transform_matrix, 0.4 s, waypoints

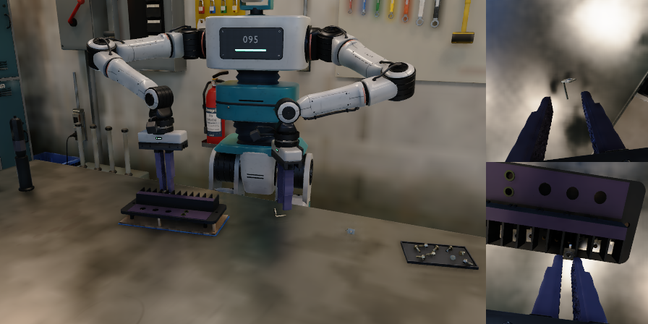R 425 -176 69, 0 3 -100, 1 -100 -3, 13. L 378 158 42, 0 0 -100, -89 -45 0, 40. Base. Camera 1460 332 495, -92 -25 -29, -26 97 0
right matrix: 1.000 0.006 0.004 0.425 0.006 -0.999 0.034 -0.176 0.005 -0.034 -0.999 0.069; gripper: 0.013
left matrix: 0.452 -0.892 0.000 0.378 -0.892 -0.452 0.002 0.158 -0.002 -0.001 -1.000 0.042; gripper: 0.040
base: 0.000 0.000 0.000

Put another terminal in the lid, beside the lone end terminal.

right matrix: 1.000 0.008 0.003 0.425 0.008 -0.999 -0.035 -0.175 0.003 0.035 -0.999 0.068; gripper: 0.000
left matrix: 0.452 -0.892 0.000 0.378 -0.892 -0.452 0.002 0.158 -0.001 -0.001 -1.000 0.042
